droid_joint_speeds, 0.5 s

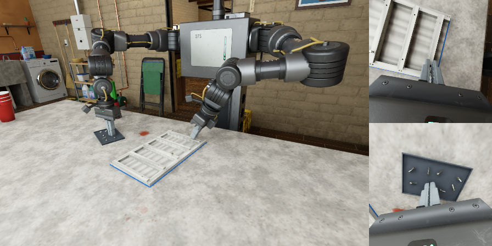R joints 94 28 -115 86 -67 5 144, 569 -257 15, 1 0 -100, 8 -100 0, 2. L joints 79 36 -94 117 -56 -5 76, 440 95 37, -1 -49 -87, -100 1 1, 6. Torso joints 649. Base. Camera 1031 457 388, -75 -52 -40, -56 83 -3

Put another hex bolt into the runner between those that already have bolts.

[0.00, 0.00, 0.00, 0.00, 0.00, 0.00, 0.00, 1.00, -0.01, 0.00, 0.00, -0.02, 0.01, 0.00, -0.03, 0.81, 0.000, 0.000, 0.000, 0.000]
